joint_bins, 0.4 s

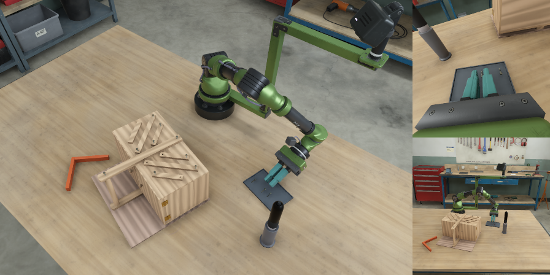R joints -57 62 44 99 -137 127 -70, 195 392 797, 87 -20 -45, -23 -97 0, 13. Camera 813 622 1745, -50 -41 -76, -63 77 0

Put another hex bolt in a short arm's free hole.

136 134 129 131 118 125 130 30
